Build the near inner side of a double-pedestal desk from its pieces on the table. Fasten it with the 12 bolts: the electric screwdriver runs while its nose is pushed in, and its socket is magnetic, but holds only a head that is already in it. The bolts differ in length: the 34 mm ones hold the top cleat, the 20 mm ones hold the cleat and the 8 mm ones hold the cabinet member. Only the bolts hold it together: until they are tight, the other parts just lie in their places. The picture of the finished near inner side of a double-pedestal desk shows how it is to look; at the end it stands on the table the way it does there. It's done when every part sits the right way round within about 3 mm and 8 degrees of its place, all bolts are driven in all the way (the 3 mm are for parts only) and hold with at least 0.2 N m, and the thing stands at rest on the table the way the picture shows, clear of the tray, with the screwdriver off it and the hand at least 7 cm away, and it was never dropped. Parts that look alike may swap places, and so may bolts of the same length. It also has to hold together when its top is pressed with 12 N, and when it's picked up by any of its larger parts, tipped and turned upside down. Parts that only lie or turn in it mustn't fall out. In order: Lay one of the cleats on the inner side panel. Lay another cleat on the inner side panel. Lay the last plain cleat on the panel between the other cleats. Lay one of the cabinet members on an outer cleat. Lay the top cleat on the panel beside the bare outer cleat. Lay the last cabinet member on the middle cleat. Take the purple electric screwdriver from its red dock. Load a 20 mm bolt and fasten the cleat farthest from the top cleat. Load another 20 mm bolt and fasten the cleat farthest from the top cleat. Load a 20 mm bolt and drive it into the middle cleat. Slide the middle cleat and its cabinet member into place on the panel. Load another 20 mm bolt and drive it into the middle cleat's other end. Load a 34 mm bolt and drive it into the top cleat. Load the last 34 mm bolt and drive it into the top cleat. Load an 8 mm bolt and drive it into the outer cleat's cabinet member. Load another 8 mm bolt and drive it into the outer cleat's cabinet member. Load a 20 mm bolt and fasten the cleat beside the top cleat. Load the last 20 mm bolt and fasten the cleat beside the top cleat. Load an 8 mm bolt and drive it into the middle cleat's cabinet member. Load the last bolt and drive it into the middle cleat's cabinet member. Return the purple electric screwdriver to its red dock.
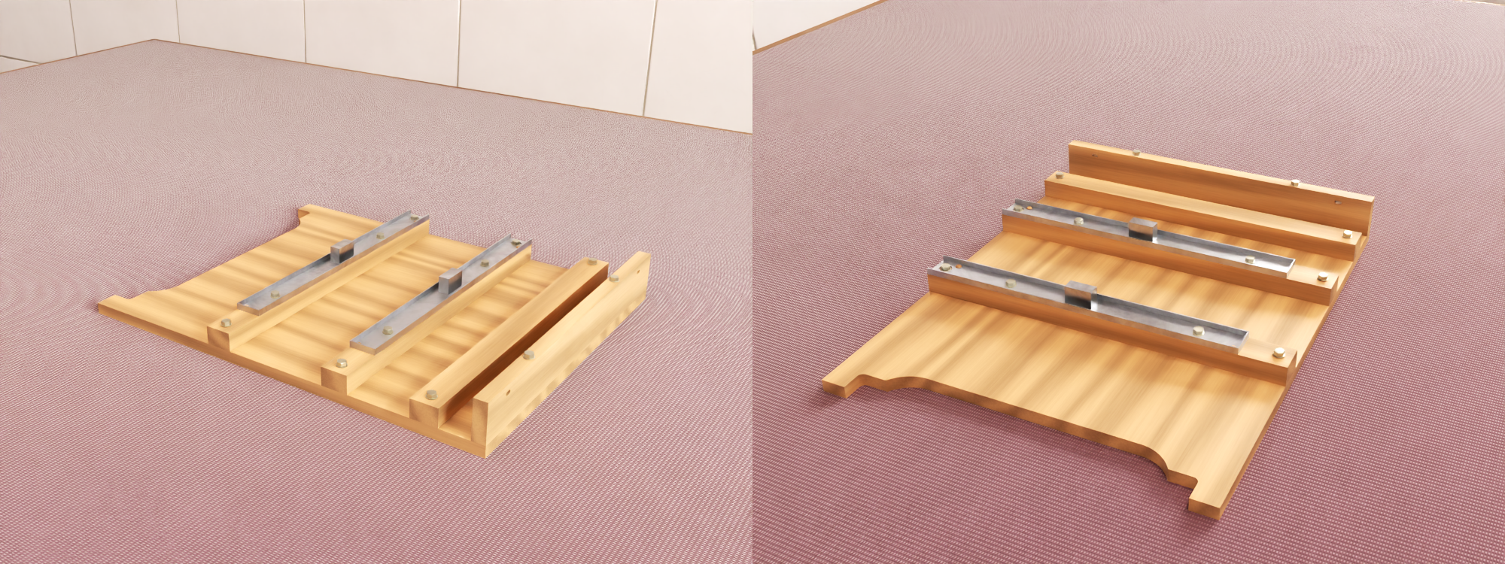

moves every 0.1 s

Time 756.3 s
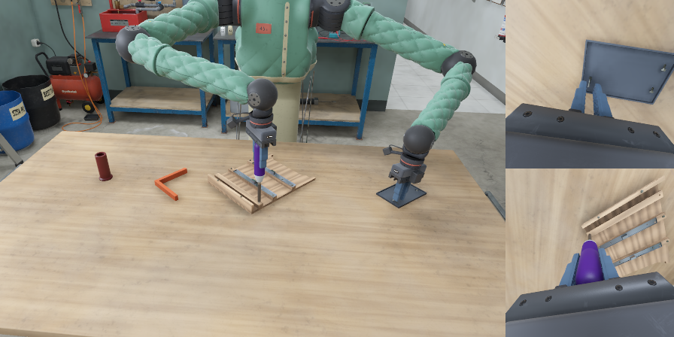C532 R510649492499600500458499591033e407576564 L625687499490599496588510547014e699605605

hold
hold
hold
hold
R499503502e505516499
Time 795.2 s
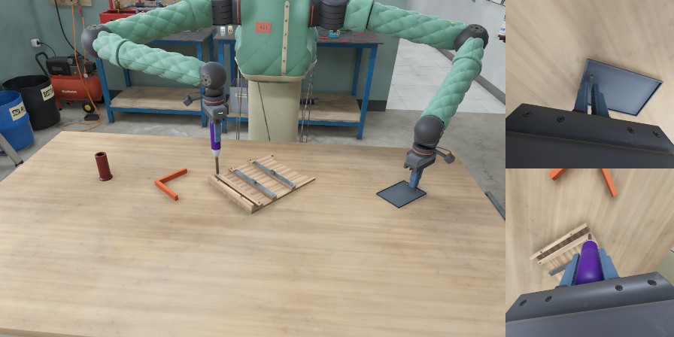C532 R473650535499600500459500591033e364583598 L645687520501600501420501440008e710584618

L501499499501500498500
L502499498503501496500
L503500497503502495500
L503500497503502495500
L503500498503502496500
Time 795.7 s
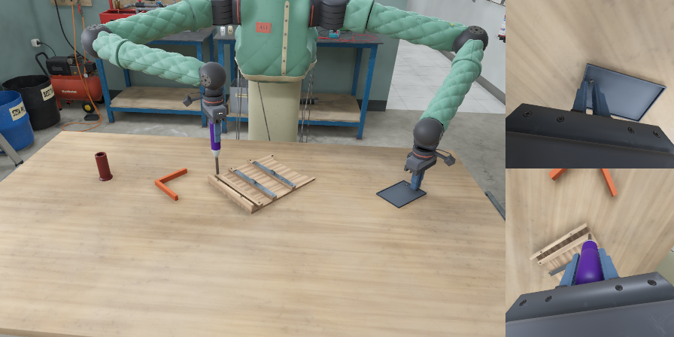C532 R473650535500600500459500591033e364583598 L647688518507600505419508442011e708585614

L502501499503501497500
L501503500501501498500
L500503501
R499504501 L499501501
hold
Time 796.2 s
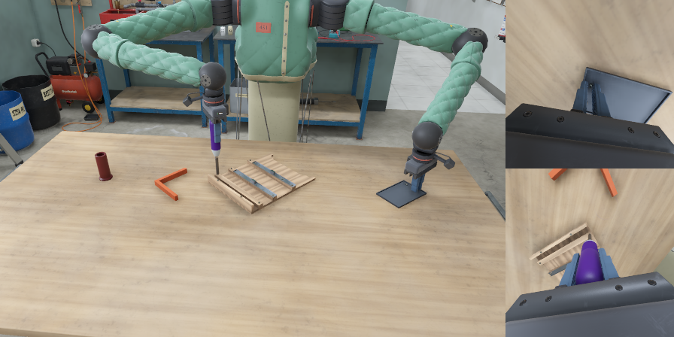C532 R473650535500600500459500591033e364583598 L647689518510599507418512444011e707586612

L499499501500500500496
R498503502
hold
R498504502
hold
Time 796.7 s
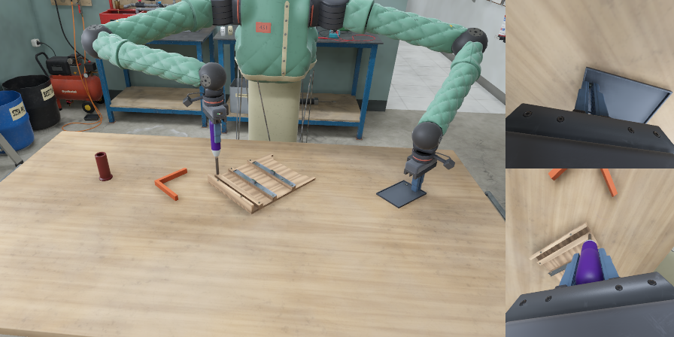C532 R473651535500600500459500591033e364583598 L647690518510599507418512444006e707586612

hold
L499499501500500500497
hold
hold
L499498500
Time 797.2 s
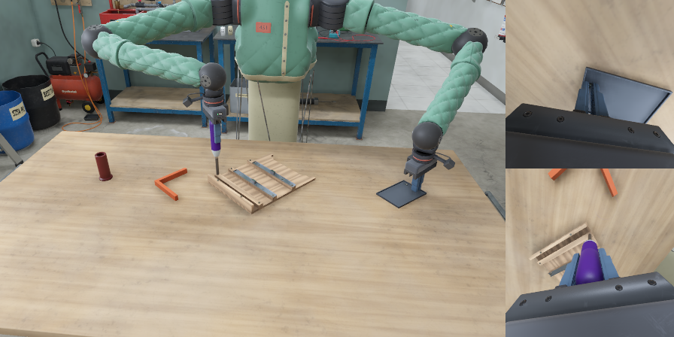C532 R473651535500600500459500591033e364583598 L647690518510599507418512444006e707586612

L499497500
L497497499
L496498499
R499503502 L496499499
L498499500500500500505
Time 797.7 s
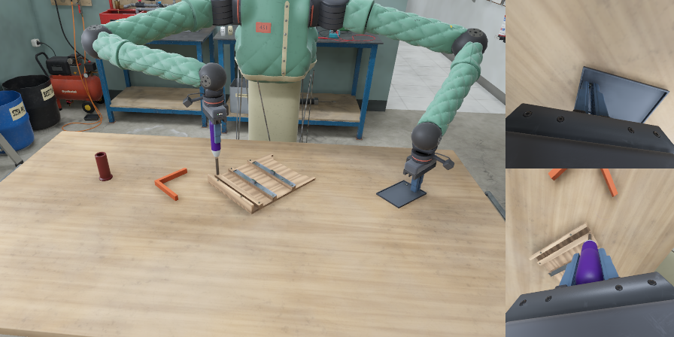C532 R473651535499600500458500591033e364583598 L646689517510599507418512444006e706587611

hold
R498504501 L499499501
hold
hold
hold
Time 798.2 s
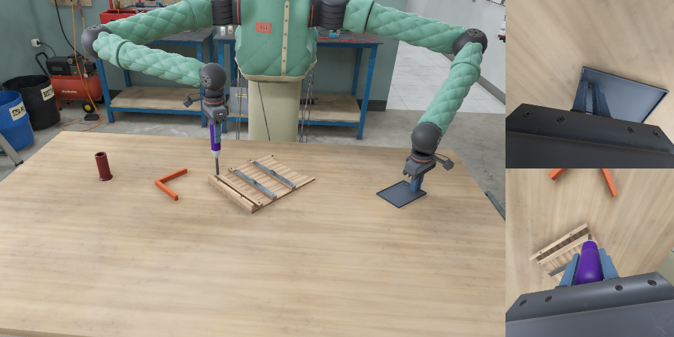C532 R473651535499600500459500591033e364583598 L646690517510599507418512444011e706587611

hold
hold
L499498501
L499496501
L498493501499500501500
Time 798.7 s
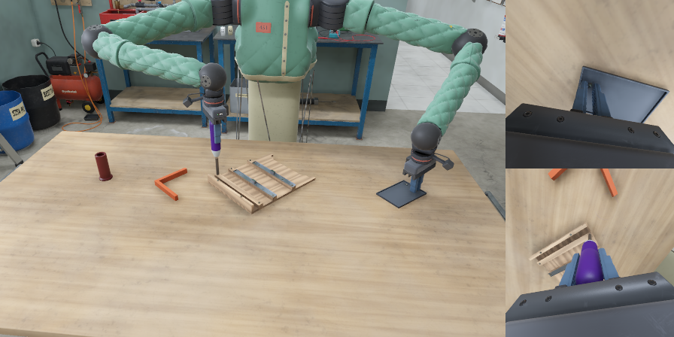C532 R473651535499600500459500591033e364583598 L646690517510599507418512444011e706587611

L498492503497500503500
R499503502 L497493504496500506500
L498494505495500507500
L498495504496500505500
L498497503498500503500
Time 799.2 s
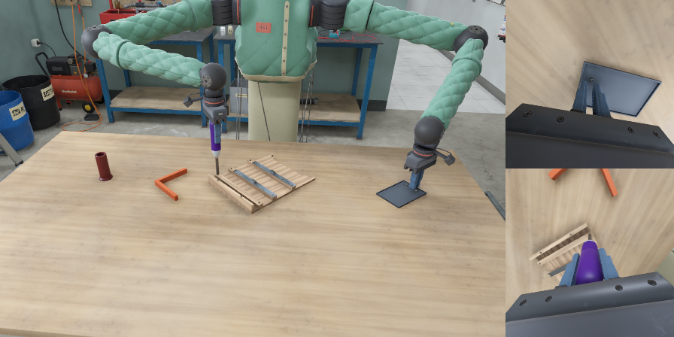C532 R473651535499600500459500591033e364583598 L645687518502600501418502443011e710585616

R498504501
hold
hold
hold
hold
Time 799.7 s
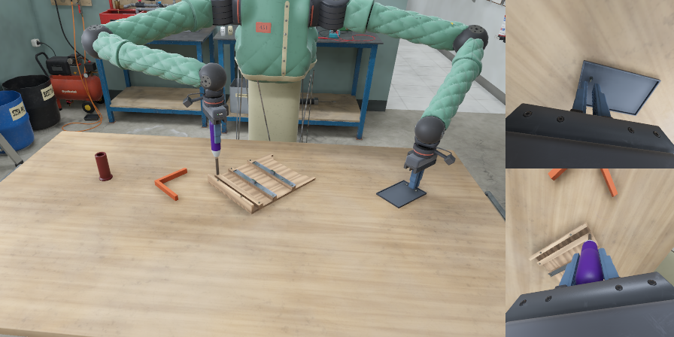C532 R473651535499600500459499591033e364583598 L645687518500600500418500443011e710585617

hold
hold
hold
hold
hold
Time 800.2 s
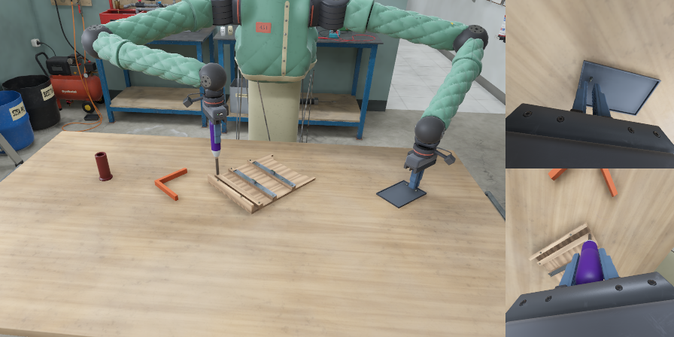C532 R473651535499600500459499591033e364583598 L645687518500600500418500443011e710585617

hold
hold
R499503502
hold
hold
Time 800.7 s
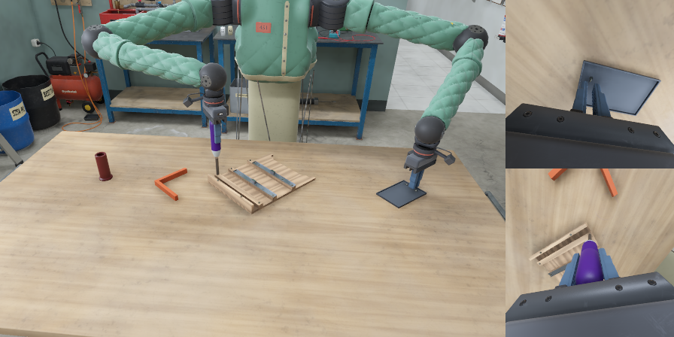C532 R473651535499600500459500591033e364583598 L645687518500600500418500443011e710585617

L499498501500500500503
hold
L500499501500499500500
L500500501499499500495
L500500501499498500500
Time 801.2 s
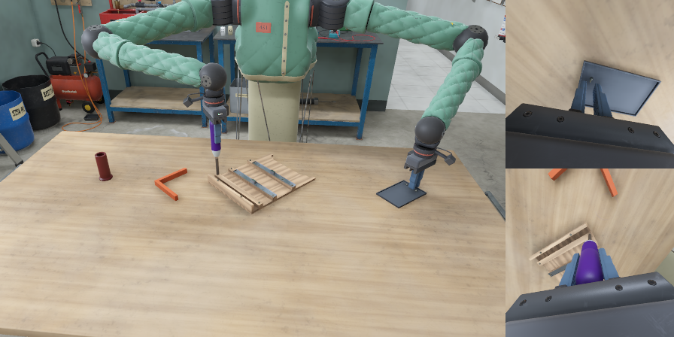C532 R473651535499600500459500591033e364583598 L645687518500600500418500443014e710585617

L499500501
L499500501500498500505
R498504502 L499501501
L499501501500499500500
L499502501500499500500
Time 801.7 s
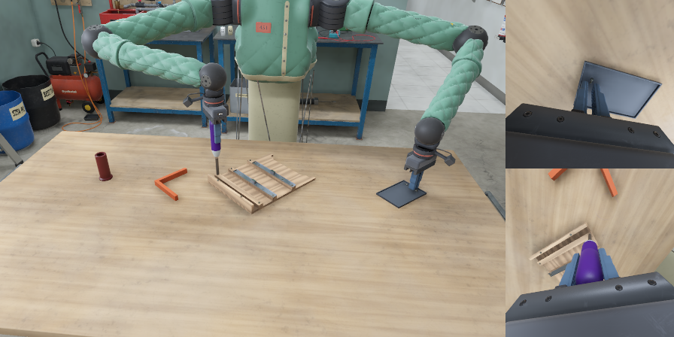C532 R473651535499600500459500591033e364583598 L645688518500600500420500440009e710585617

L499502500
R499504501 L499502500
L499501501
L500500501
L500499501
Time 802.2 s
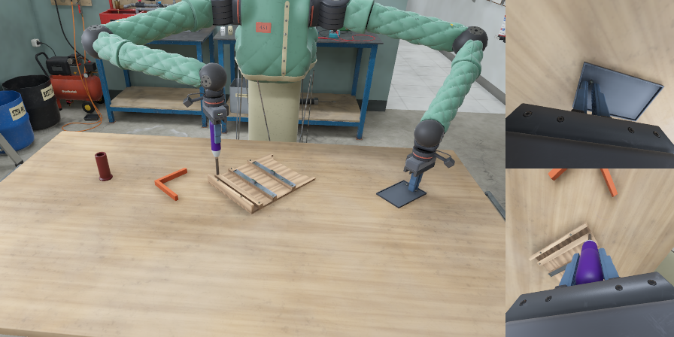C532 R473651535499600500459499591033e364583598 L645690518500600500420500440009e709586616

R498503502 L499498501500500500503
L499498501500500499503
L499498501500500499503
R499504502 L499499501500500500495
hold
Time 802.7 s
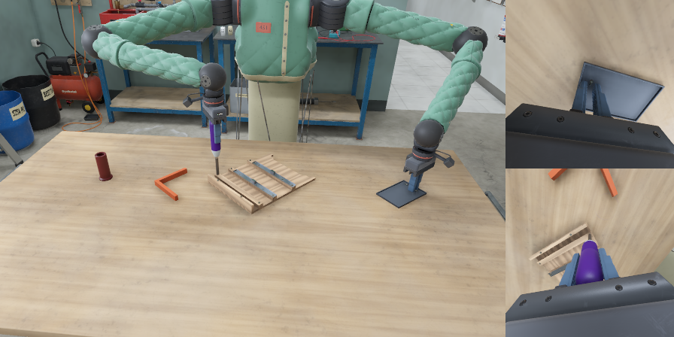C532 R473651535499600500459500591033e364583598 L645690518500600500420500440012e709586616

L500498501
hold
hold
hold
L500498500
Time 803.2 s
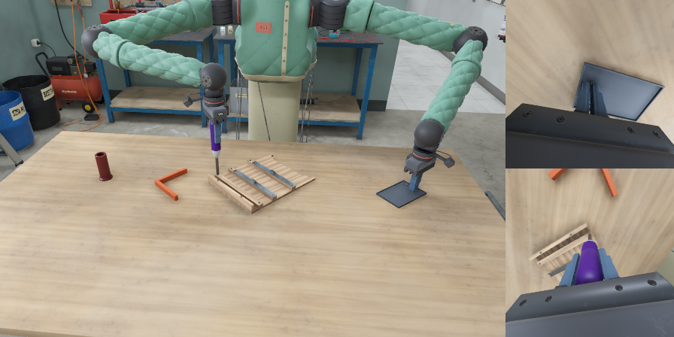C532 R473651535499600500459500591033e364583598 L645690518500600500420500440004e709586616

hold
L500499499
hold
hold
L499499501
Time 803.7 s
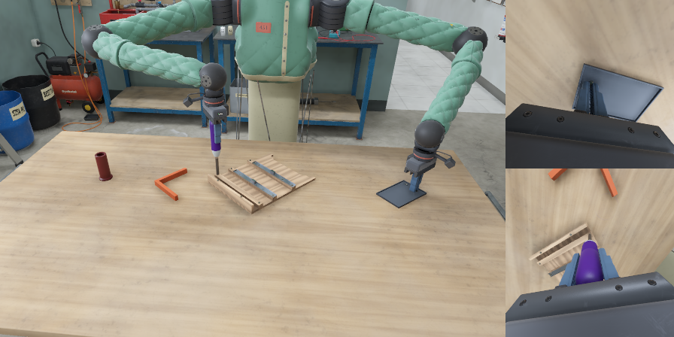C532 R473651535499600500459500591033e364583598 L645690518500600500420500440004e709586616

hold
L499499502500500500495
hold
hold
hold
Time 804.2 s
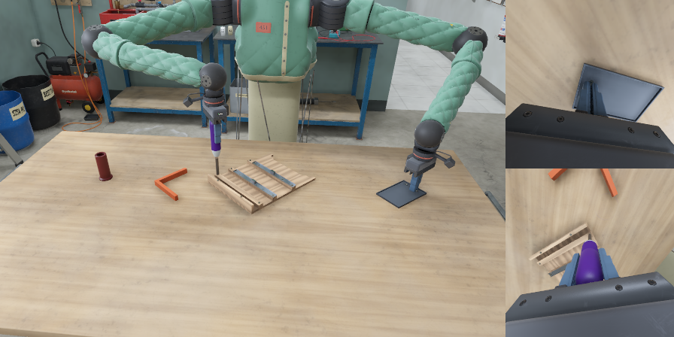C532 R473651535499600500459500591033e364583598 L645690518500600500420500440002e709586616

hold
hold
hold
hold
hold
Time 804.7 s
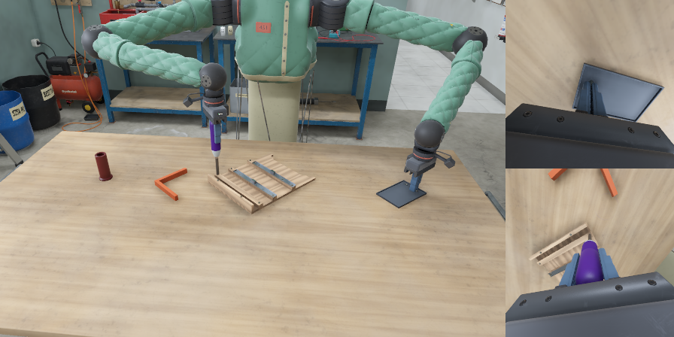C532 R473651535499600500459500591033e364583598 L645690518500600500420500440002e709586616

hold
hold
hold
hold
hold
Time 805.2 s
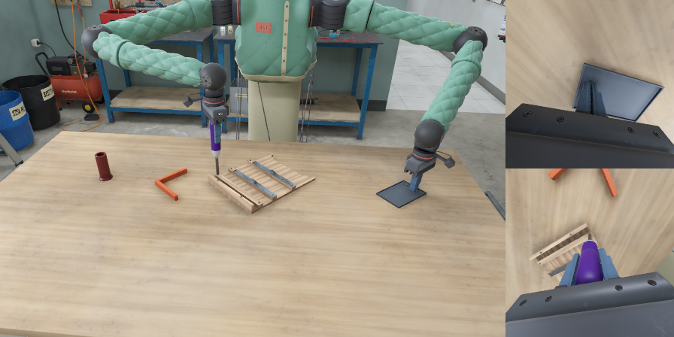C532 R473651535499600500459500591033e364583598 L645690518500600500420500440002e709586616

hold
hold
hold
hold
hold
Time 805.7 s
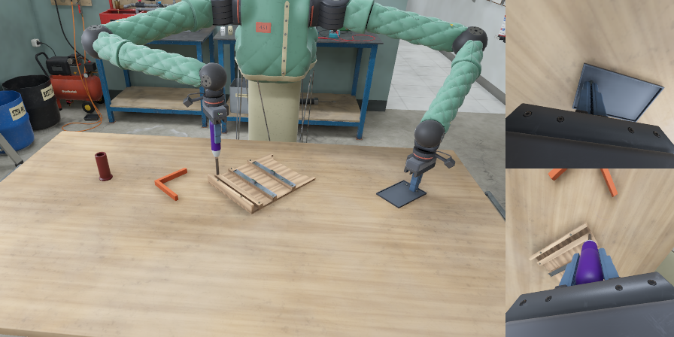C532 R473651535499600500459500591033e364583598 L645690518500600500420500440002e709586616

hold
hold
hold
hold
hold
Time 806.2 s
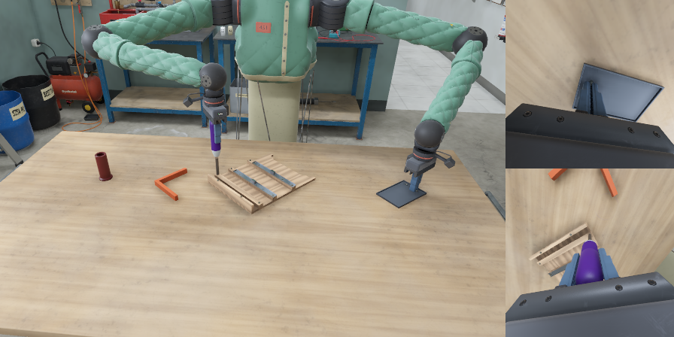C532 R473651535499600500459500591033e364583598 L645690518500600500420500440002e709586616

hold
hold
hold
hold
hold
